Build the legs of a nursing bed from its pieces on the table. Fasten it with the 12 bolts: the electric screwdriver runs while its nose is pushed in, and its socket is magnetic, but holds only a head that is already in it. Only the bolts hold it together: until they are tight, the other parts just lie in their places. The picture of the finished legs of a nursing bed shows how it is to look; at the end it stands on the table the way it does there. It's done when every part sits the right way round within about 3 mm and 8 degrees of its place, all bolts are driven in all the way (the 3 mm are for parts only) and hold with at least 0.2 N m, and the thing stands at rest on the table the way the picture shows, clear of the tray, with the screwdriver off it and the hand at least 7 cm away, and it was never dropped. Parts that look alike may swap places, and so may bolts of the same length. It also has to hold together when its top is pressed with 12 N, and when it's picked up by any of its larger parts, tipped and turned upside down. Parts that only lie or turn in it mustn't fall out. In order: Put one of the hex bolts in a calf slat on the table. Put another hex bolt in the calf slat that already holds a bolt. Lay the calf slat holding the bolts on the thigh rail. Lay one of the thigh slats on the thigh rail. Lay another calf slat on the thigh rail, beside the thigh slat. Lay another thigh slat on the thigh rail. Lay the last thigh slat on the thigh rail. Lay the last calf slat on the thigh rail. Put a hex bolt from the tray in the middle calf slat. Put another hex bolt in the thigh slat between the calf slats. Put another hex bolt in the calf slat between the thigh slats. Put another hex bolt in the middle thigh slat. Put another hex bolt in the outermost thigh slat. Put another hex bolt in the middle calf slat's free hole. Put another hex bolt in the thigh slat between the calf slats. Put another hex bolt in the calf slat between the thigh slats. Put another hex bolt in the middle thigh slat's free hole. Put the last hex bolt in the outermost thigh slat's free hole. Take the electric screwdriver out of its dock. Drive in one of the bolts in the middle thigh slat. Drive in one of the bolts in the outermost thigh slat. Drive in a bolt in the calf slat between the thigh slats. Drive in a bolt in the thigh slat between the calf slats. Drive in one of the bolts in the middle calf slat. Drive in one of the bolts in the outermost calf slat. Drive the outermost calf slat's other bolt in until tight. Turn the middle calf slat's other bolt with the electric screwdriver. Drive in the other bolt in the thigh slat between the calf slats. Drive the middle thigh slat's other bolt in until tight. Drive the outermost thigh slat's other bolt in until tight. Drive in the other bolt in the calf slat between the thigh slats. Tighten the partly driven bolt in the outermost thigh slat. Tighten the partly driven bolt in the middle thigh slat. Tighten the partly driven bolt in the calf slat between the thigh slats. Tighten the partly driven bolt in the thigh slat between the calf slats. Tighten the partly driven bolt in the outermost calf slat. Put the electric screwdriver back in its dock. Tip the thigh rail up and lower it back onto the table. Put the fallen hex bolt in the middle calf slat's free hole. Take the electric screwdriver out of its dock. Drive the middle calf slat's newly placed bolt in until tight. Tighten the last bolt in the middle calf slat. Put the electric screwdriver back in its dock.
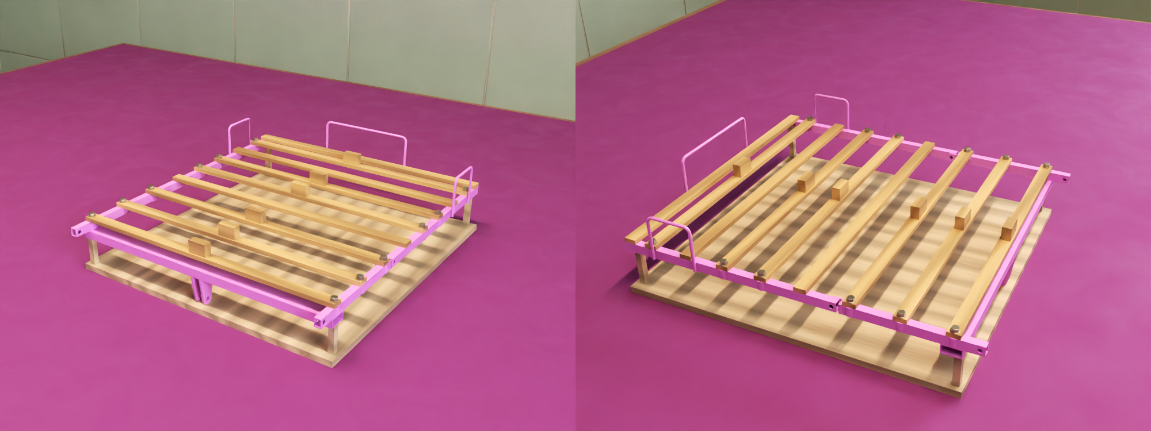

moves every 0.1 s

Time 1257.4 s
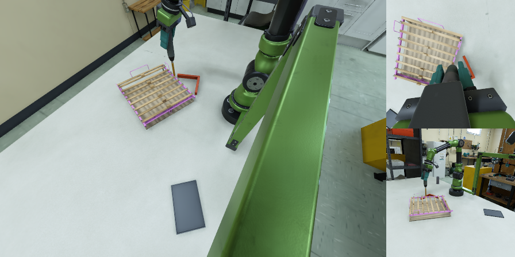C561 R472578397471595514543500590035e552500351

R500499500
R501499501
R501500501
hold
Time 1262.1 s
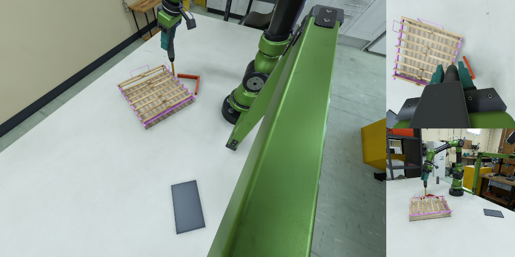C561 R472580397470594514543501590035e552500351

hold
hold
hold
hold
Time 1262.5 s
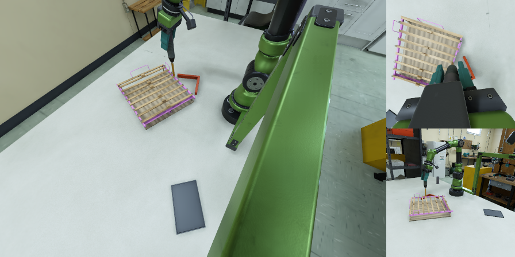C561 R472580397470594514543501590035e552500351

hold
hold
hold
R501501500
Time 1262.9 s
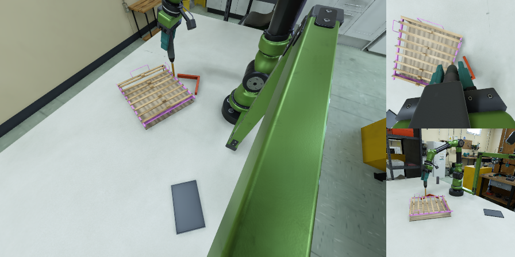C561 R472580397470594513543501590035e552500351

R501498500
hold
R500500500
hold
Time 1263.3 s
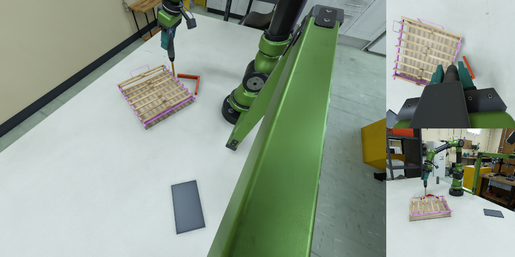C561 R472579397470594514543501590035e552500351

hold
hold
hold
hold
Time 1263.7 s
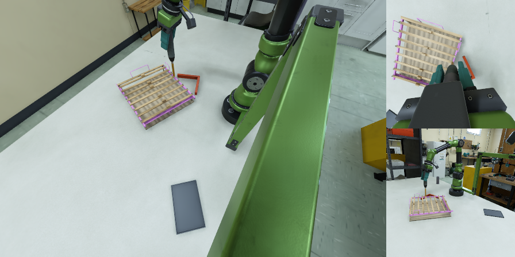C561 R472579397470595514543500590035e552500351

hold
hold
hold
R500498500
